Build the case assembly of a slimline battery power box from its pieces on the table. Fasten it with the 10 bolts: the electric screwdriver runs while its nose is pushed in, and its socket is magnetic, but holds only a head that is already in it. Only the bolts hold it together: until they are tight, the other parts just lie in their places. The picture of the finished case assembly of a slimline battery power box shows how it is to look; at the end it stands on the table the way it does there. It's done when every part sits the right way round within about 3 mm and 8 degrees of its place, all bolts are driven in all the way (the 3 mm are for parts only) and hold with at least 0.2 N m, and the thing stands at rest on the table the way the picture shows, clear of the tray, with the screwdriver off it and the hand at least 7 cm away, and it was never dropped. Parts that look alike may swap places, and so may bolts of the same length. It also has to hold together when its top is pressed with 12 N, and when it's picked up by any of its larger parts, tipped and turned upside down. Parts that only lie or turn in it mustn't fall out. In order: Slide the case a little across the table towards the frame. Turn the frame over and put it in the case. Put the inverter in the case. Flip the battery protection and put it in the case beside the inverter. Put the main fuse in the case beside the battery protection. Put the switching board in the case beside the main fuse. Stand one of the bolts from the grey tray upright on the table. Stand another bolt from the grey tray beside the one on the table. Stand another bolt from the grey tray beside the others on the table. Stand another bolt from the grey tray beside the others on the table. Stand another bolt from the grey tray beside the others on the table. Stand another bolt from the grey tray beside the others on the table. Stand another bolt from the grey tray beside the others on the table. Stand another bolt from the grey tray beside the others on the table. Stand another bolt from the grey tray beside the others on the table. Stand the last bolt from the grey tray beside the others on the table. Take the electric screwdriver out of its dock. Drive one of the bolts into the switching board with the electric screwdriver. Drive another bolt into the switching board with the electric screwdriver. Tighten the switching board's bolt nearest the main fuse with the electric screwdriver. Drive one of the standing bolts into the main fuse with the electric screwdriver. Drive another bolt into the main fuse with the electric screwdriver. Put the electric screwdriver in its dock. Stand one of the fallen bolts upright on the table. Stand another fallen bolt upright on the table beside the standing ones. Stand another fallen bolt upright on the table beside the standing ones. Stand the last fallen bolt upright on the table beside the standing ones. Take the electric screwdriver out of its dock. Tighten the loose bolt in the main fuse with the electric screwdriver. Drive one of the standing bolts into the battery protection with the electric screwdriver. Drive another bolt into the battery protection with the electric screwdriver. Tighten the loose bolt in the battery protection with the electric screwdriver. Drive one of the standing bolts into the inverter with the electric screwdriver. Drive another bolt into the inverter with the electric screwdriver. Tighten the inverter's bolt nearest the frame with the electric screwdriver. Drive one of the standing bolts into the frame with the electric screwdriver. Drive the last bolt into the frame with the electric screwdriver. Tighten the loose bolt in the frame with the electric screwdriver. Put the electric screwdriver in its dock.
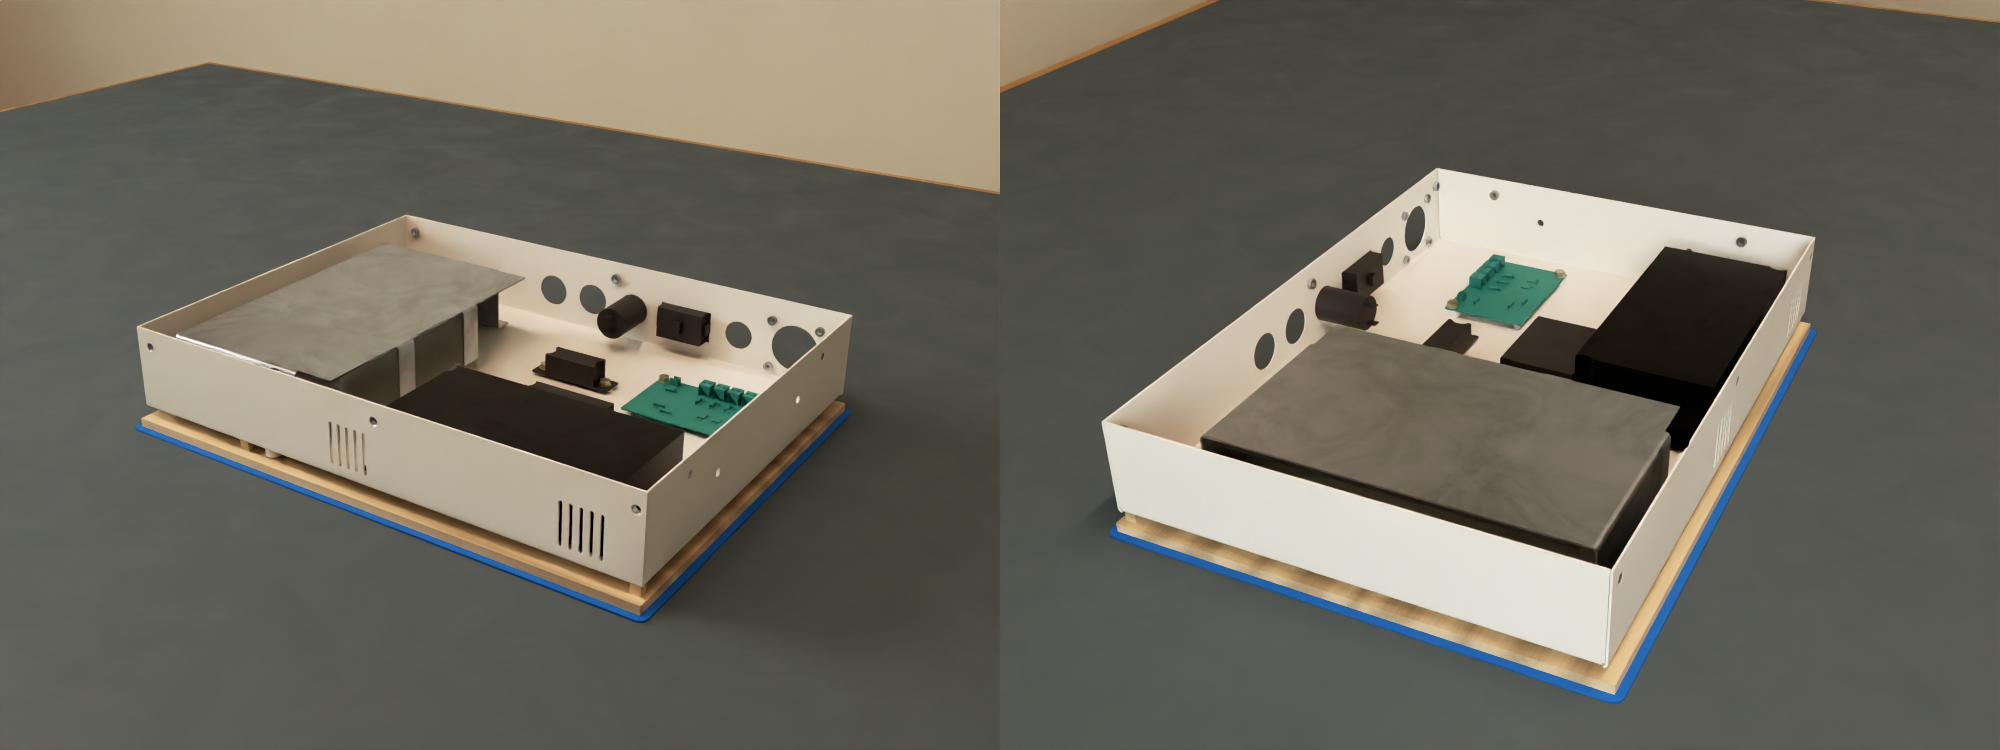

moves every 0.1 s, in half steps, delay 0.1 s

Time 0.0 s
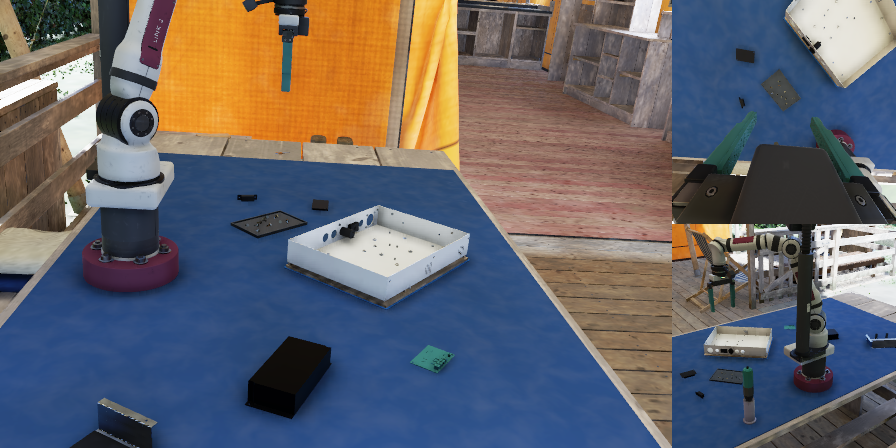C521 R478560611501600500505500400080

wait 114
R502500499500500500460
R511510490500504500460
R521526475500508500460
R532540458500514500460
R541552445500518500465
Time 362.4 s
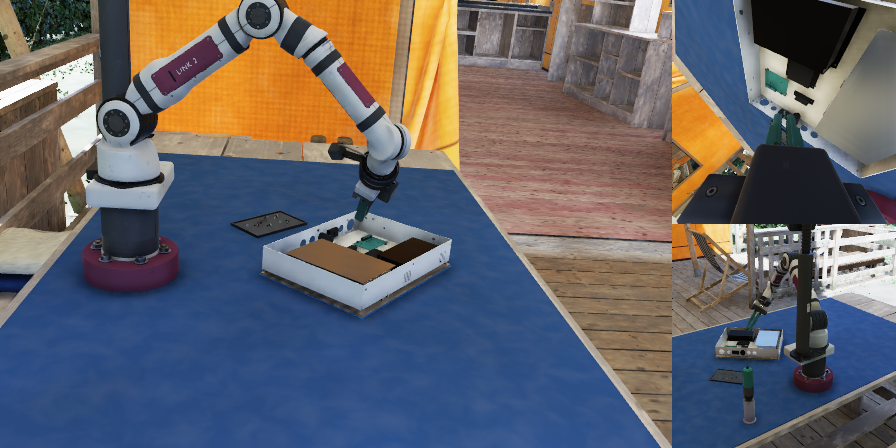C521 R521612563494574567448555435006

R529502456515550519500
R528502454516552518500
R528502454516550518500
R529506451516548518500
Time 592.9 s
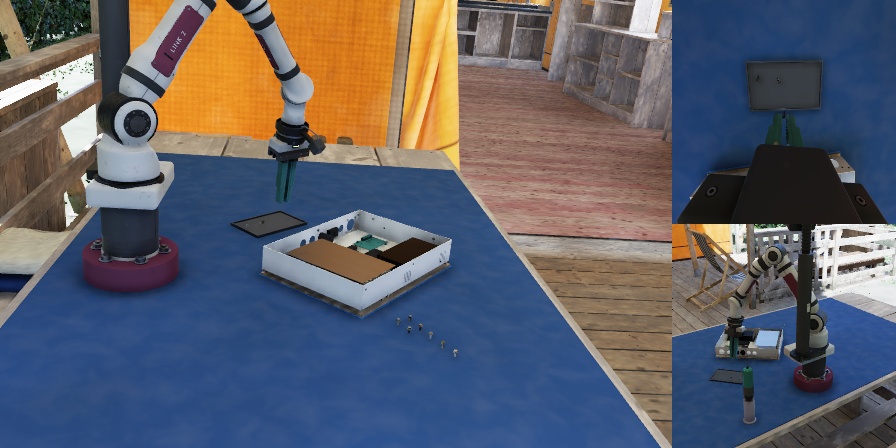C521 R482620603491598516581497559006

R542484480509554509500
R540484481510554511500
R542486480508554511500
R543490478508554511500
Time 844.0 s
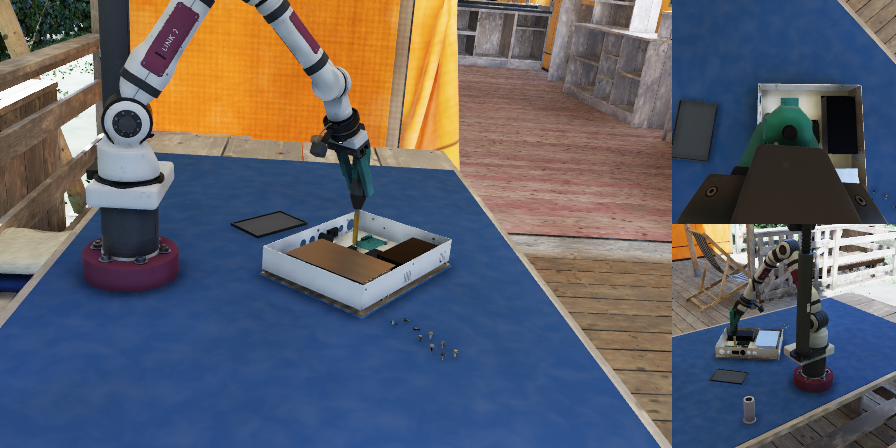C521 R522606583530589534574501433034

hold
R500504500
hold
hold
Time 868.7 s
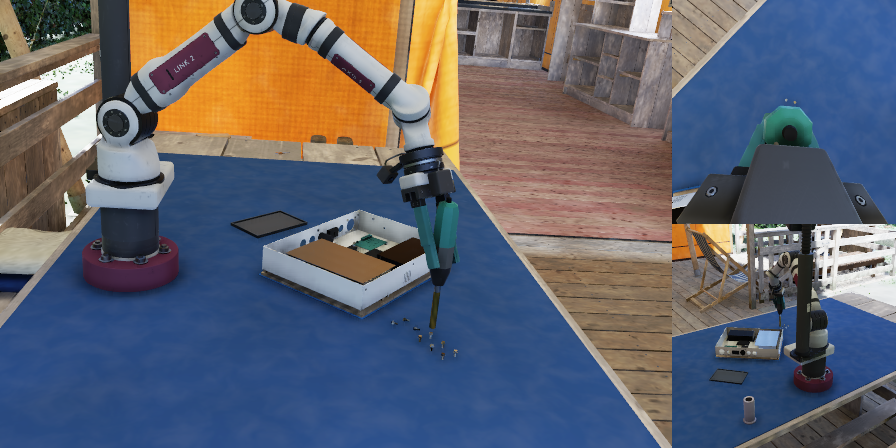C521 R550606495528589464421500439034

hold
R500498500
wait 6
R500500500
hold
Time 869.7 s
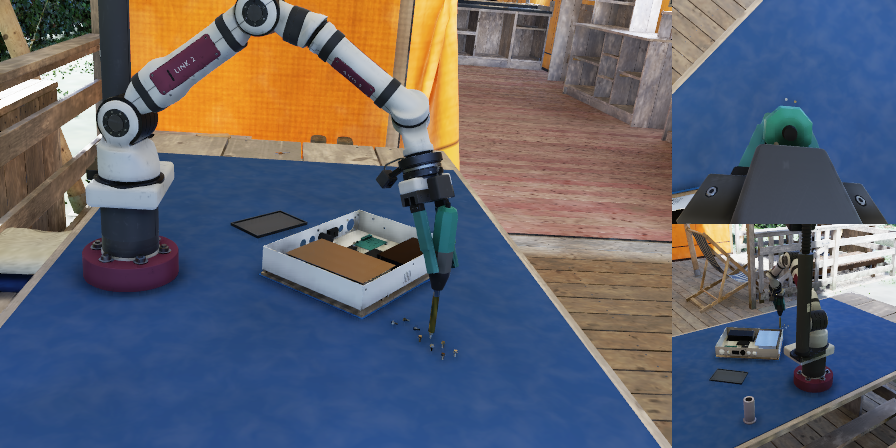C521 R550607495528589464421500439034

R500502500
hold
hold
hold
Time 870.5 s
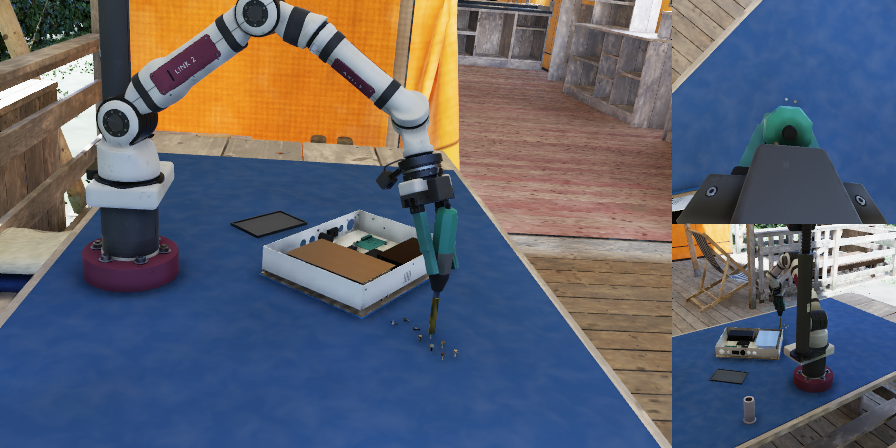C521 R550608495528589464421500439034

hold
R500500500
hold
hold
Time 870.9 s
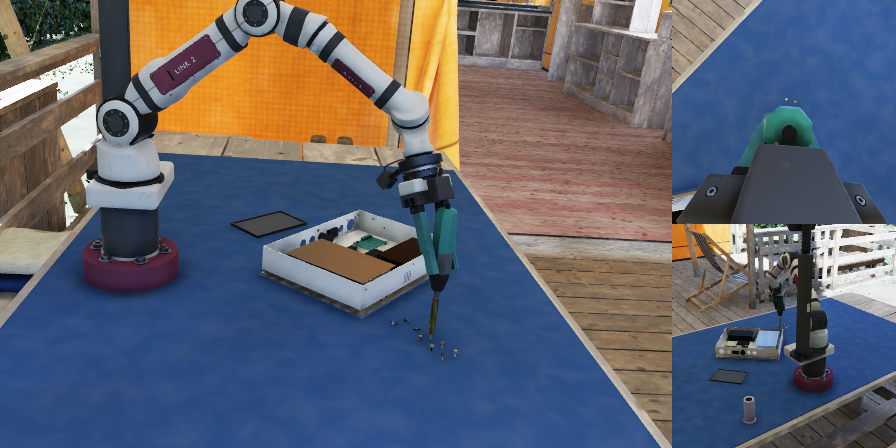C521 R550608495528589464421500439034

hold
hold
hold
hold
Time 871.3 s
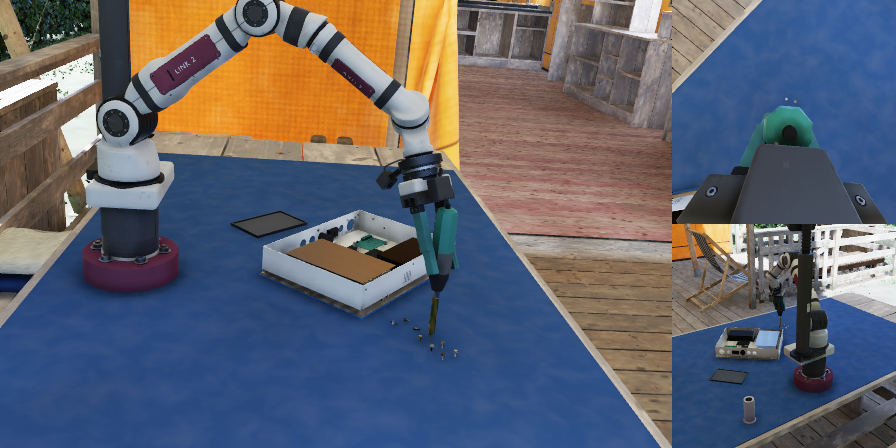C521 R550608495528589464421500439034

hold
hold
hold
hold
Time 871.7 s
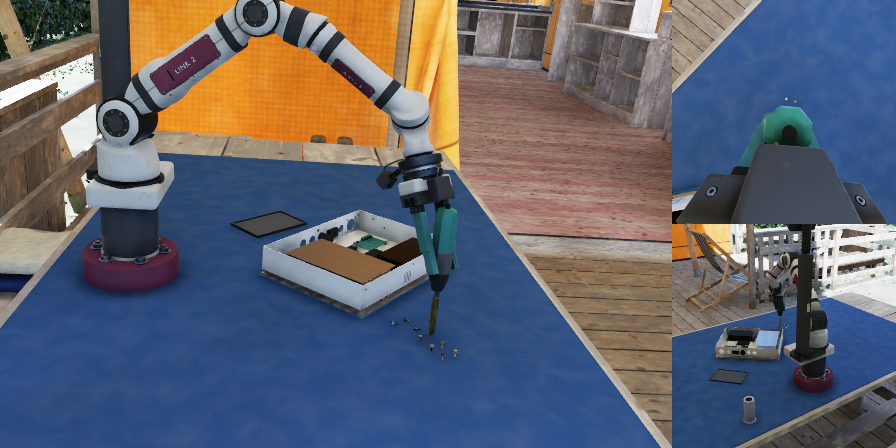C521 R550608495528589464421500439034

hold
hold
hold
hold
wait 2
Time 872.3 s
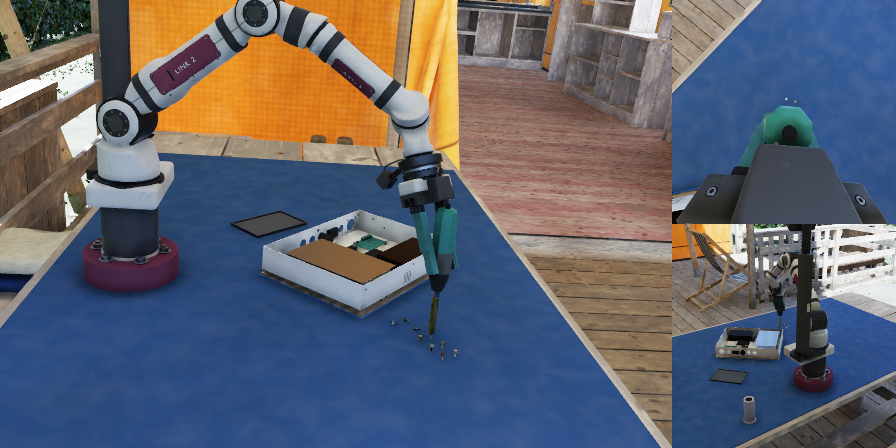C521 R550608495528589464421500439034

hold
hold
hold
hold
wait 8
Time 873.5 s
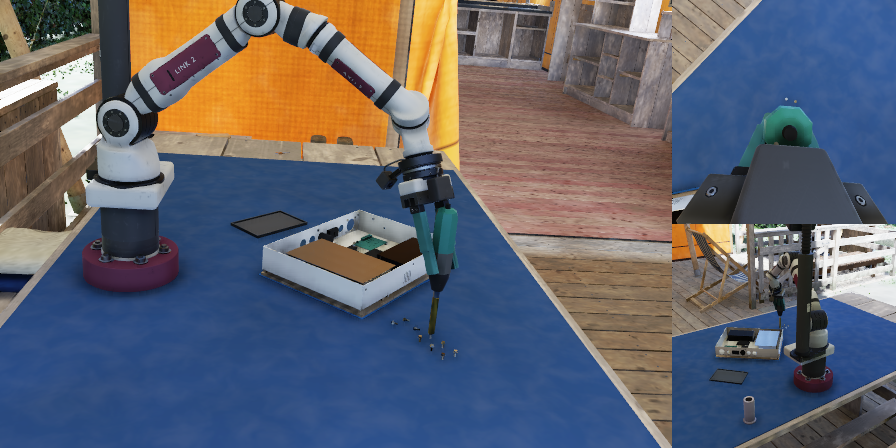C521 R550608495528589464421500439034

hold
hold
R500500500
hold
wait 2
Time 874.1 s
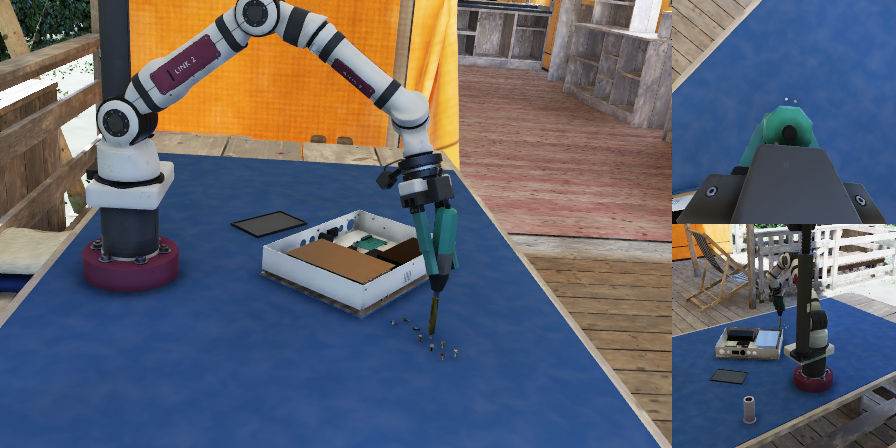C521 R550608495528589464421500439034

hold
hold
hold
hold
hold
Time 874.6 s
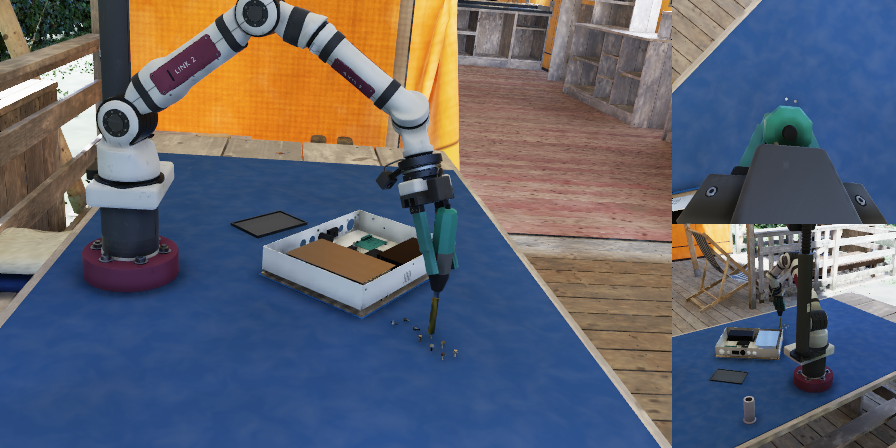C521 R550608495528589464421500439034

hold
hold
hold
hold
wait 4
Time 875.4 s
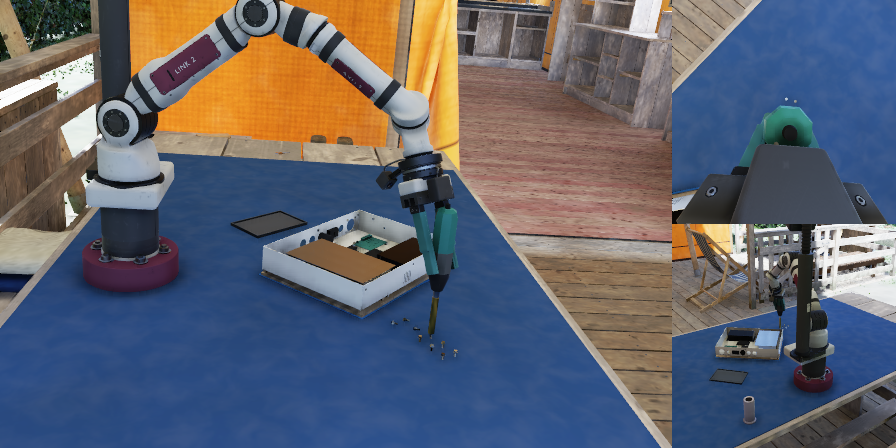C521 R550608495528589464421500439034

hold
hold
hold
hold
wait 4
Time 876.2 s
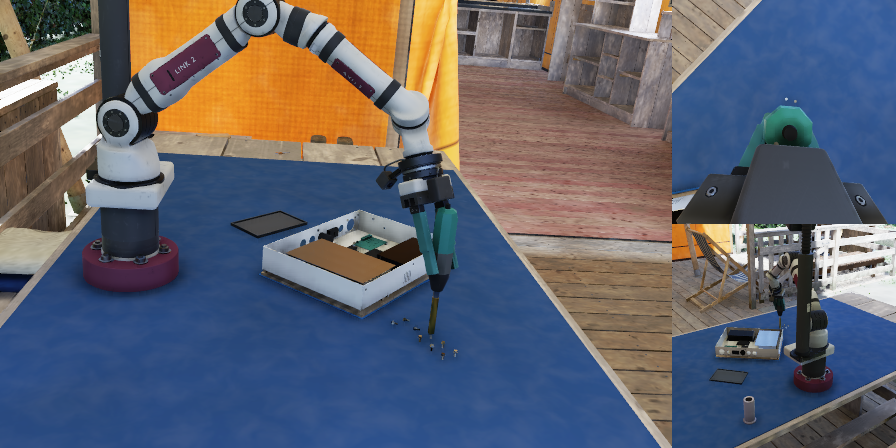C521 R550608495528589464421500439034

hold
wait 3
R500500500
hold
hold
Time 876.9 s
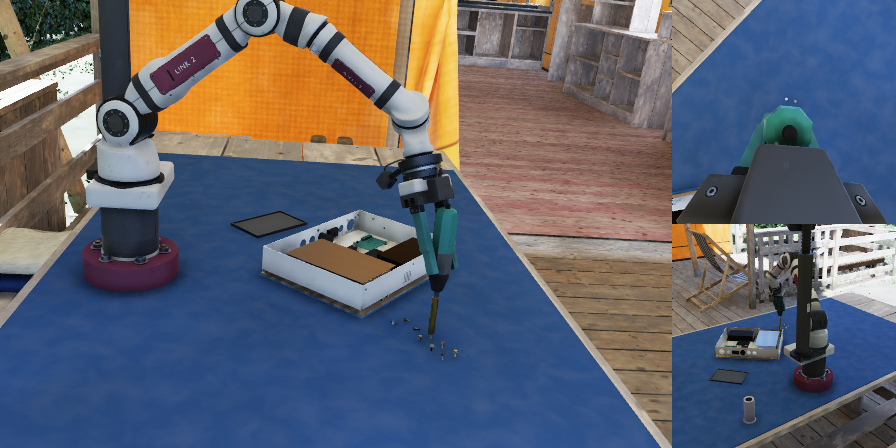C521 R550608495528589464421500439034

hold
hold
hold
hold
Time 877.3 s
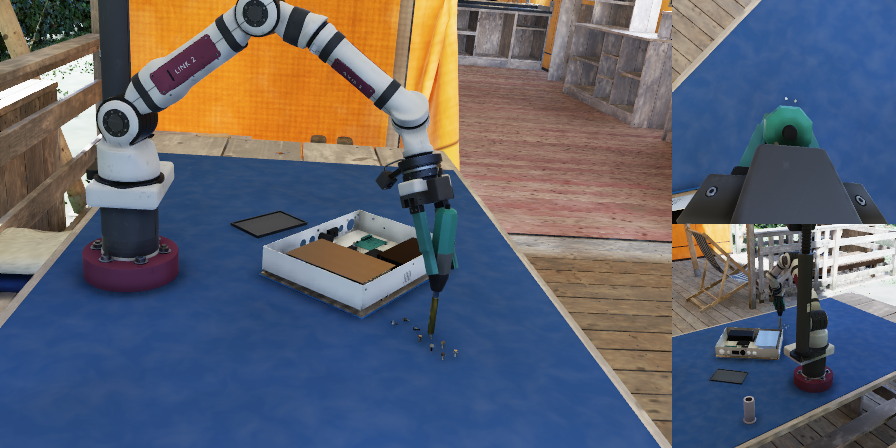C521 R550608495528589464421500439034

R502498499
hold
R500496500
hold
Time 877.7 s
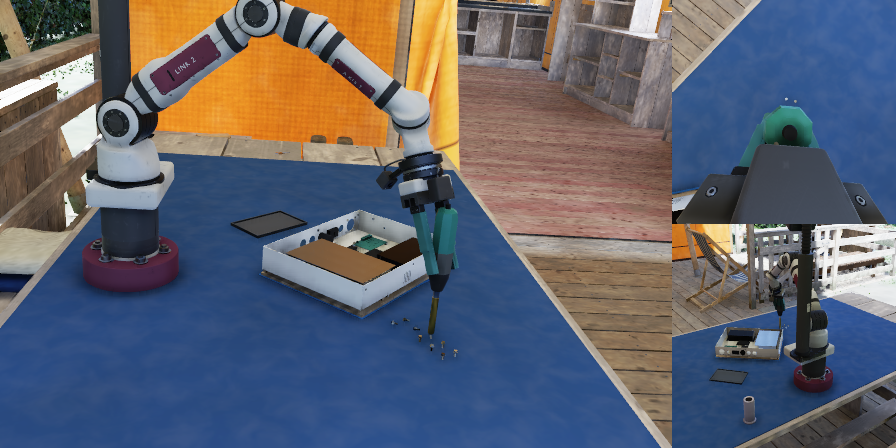C521 R550608495528589464421500439034

hold
R500496500
R501494502
R501492502
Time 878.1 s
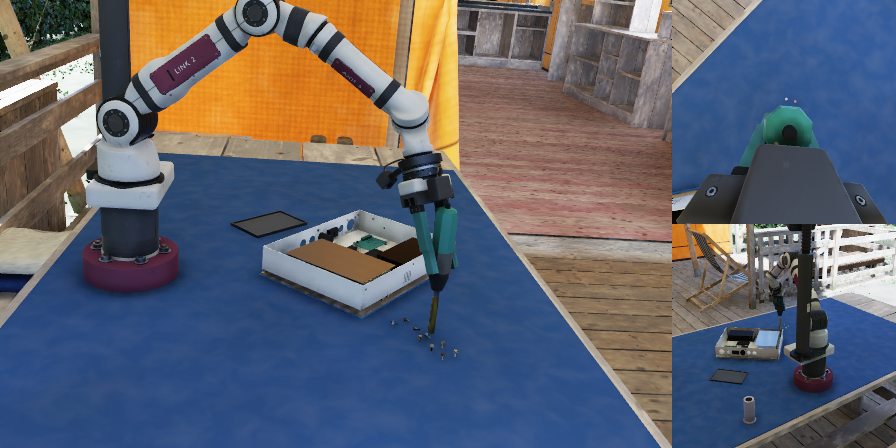C521 R550608495528589464421500439034

R500488500
R500486500
R500486500
R500486500
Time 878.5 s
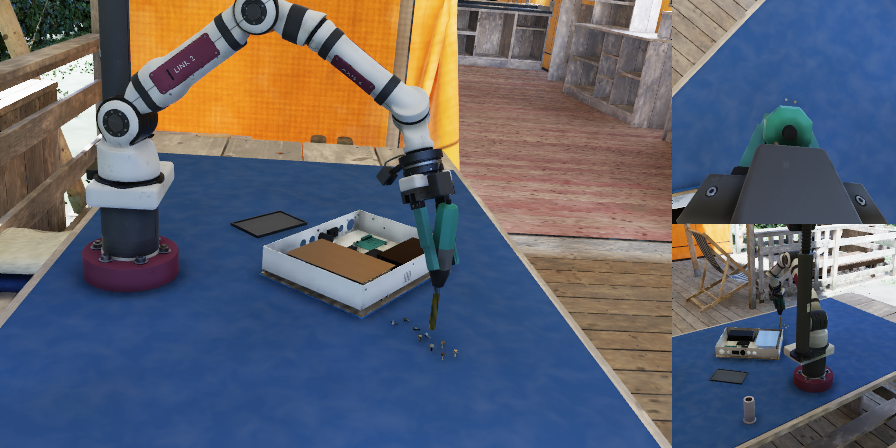C521 R550606495528589464421500439034

R499488498
R499492498
hold
hold
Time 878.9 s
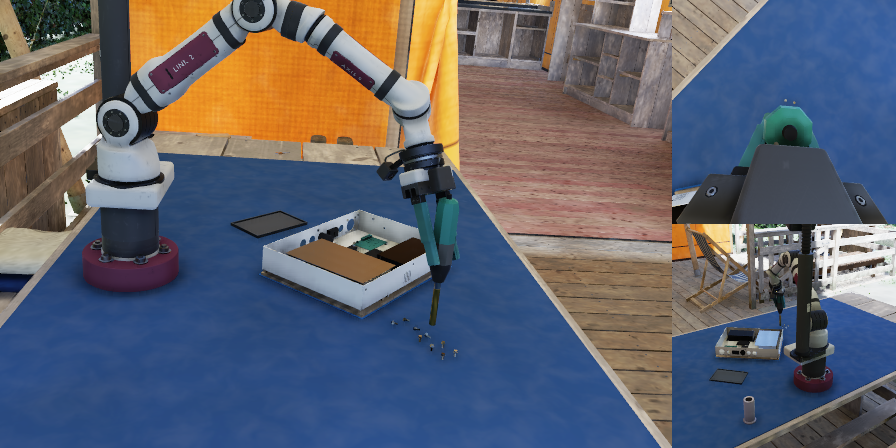C521 R550604495528589464421500439034

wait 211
R500494500500498500500
R498486496501490502500
R498482492501480502500
R495486487502468504500
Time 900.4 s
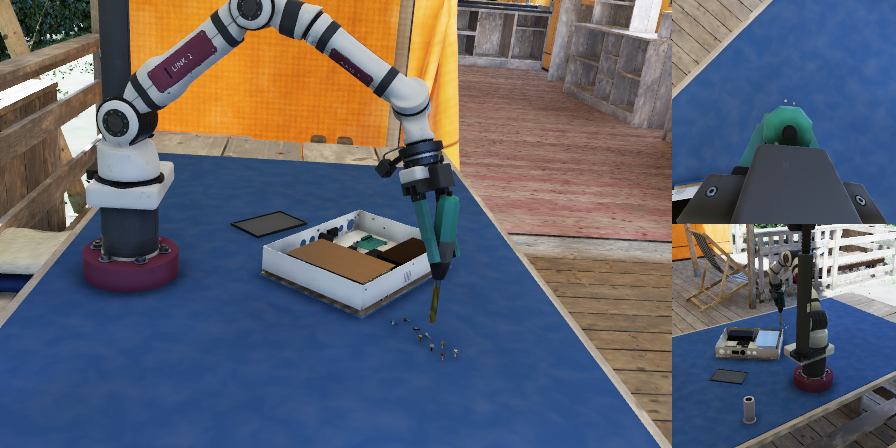C521 R550602495529589466424500435034

R492490484502460504500
R489494483500458500500
R485498485500460500500
R485504488500460500500
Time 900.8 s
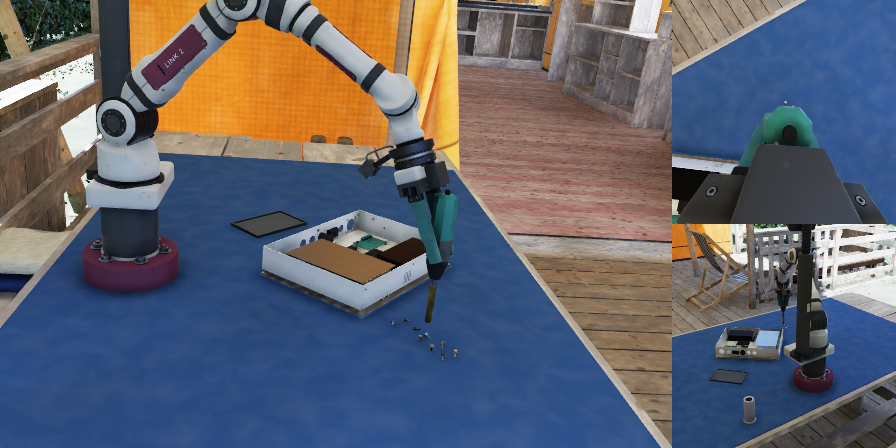C521 R548601491537590477447500415034

R486510491499464498500
R489516492498470496500
R490520494499478498500
R495522498
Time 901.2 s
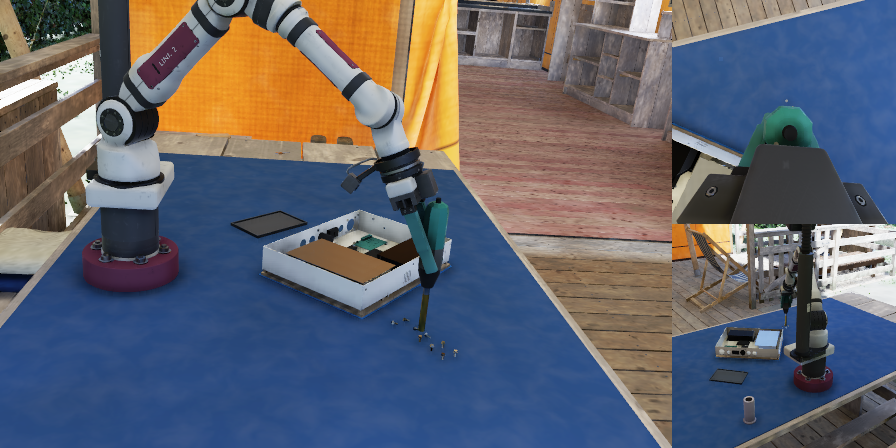C521 R545604489543589487470500405034

R498520501
hold
R498500501500498500500
hold
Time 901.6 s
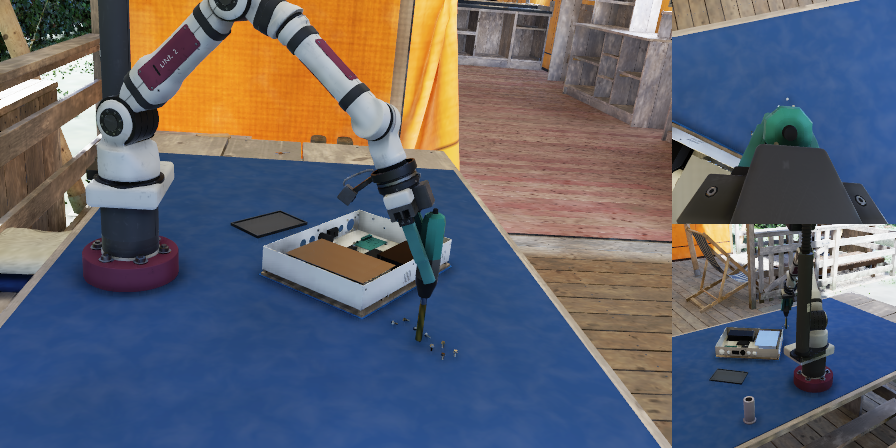C521 R545608489543589488473500404034

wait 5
R500498500
hold
hold
hold
hold
R500502500
R500510500
R500514500
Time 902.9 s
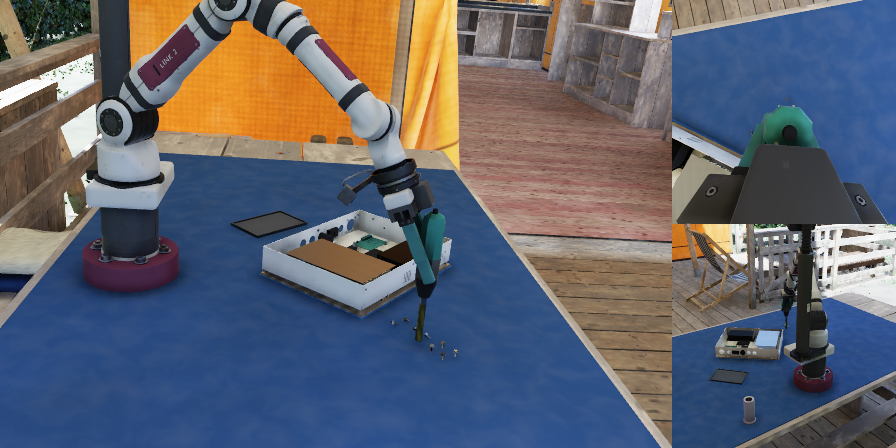C521 R545609489543590488473500404034

hold
R500500500
R500500500
hold
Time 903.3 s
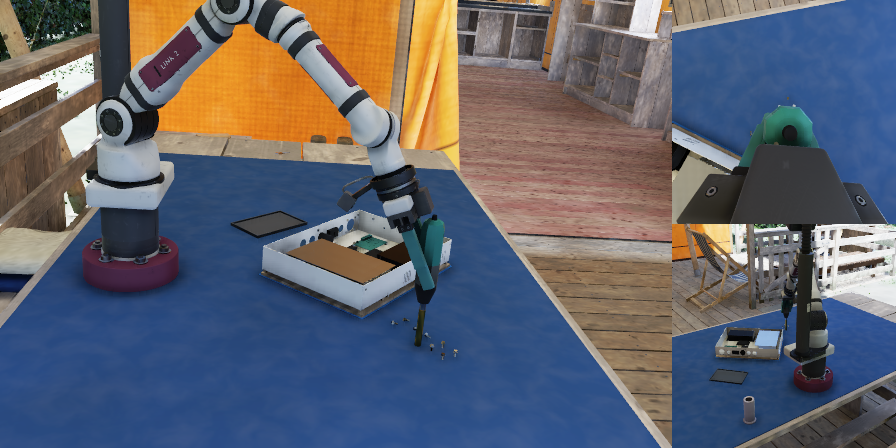C521 R545610489543590488473500404034

hold
hold
hold
hold
hold
hold
hold
hold
hold
R500500500
R500502500
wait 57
R500496500
R500484500
R501474502
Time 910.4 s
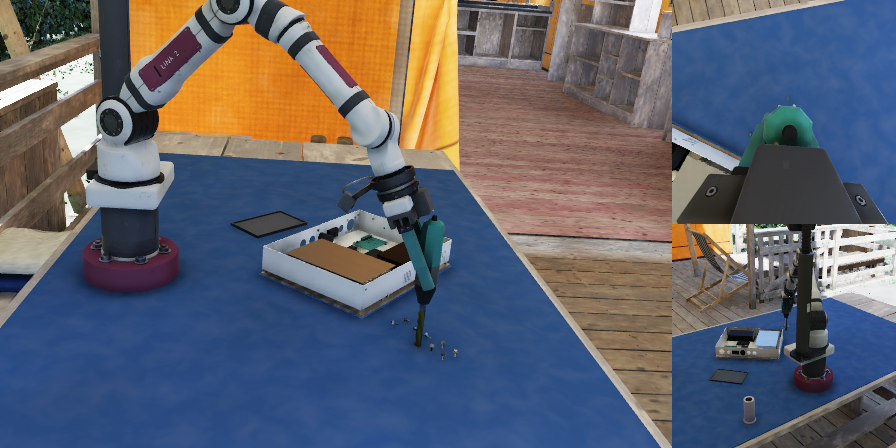C521 R545611489543590488473500404034

R505474509
R506482515
R505494513
R503502510
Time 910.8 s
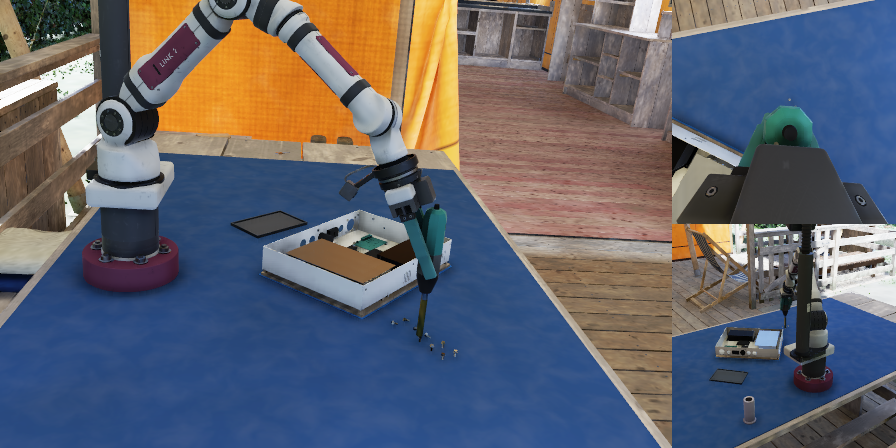C521 R546606491543590488473500404034

R503502505
hold
hold
hold
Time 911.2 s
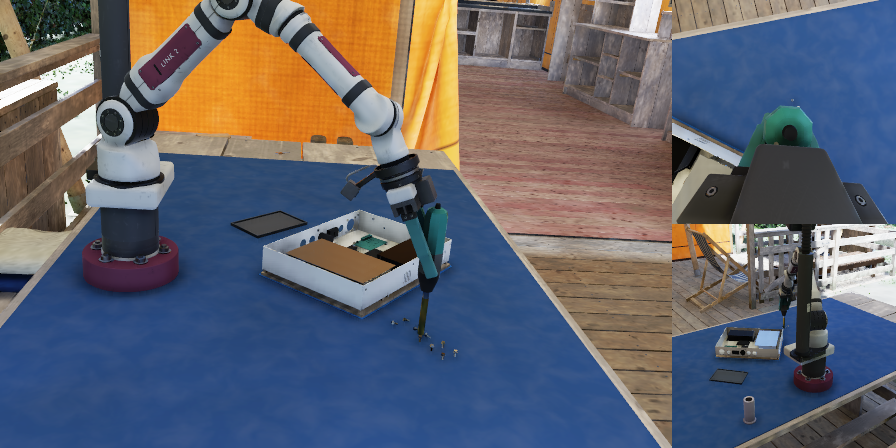C521 R546607492543590488473500404034

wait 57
R499500503
R499502503
hold
hold
hold
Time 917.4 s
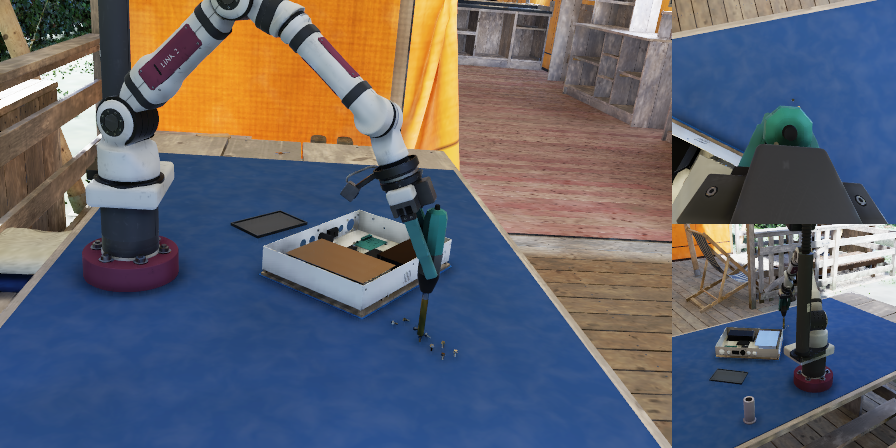C521 R546607493543590488473500404034

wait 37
R501498497
hold
hold
hold
hold
hold
hold
hold
hold
hold
hold
hold
R500500500
R501500502
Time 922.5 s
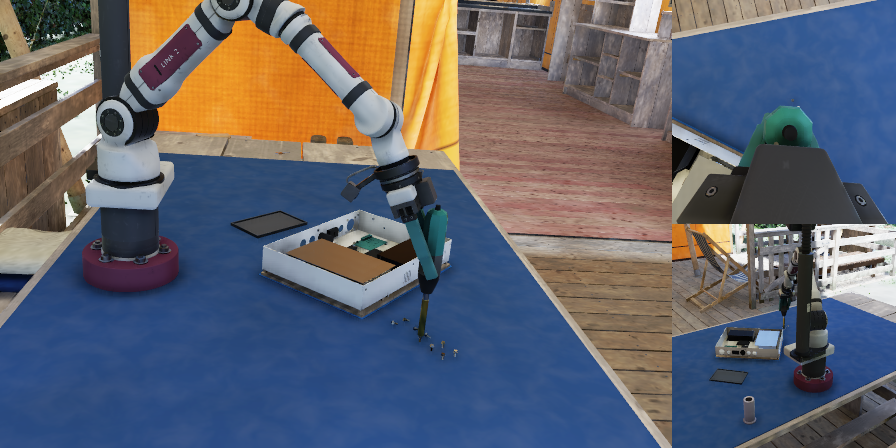C521 R546608492543590488473500404034

hold
hold
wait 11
R497496499
hold
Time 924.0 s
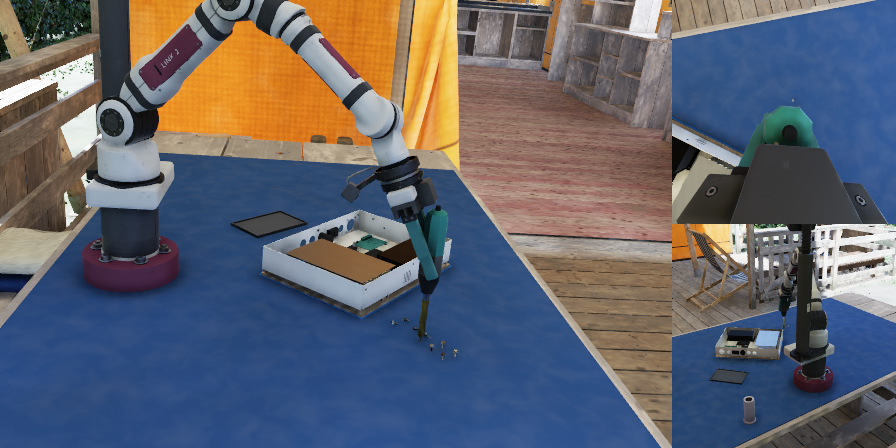C521 R546608492543590488473500404034

R500498500
hold
hold
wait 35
R498500501
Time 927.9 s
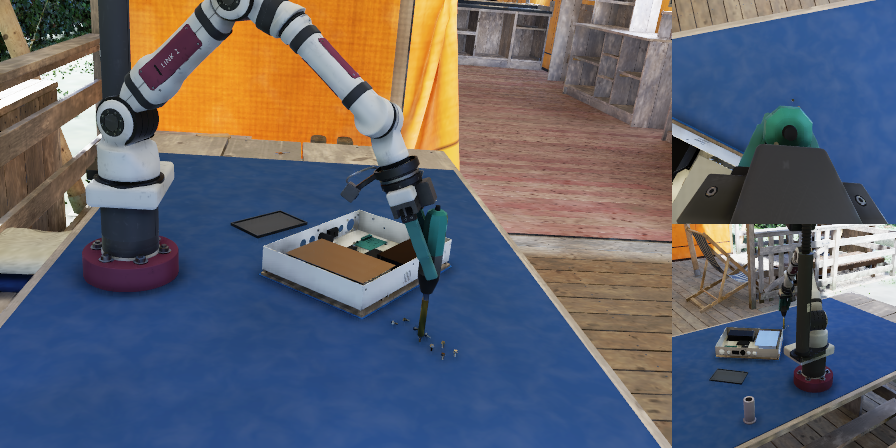C521 R546608492543590488473500404034

hold
R500500500
hold
hold
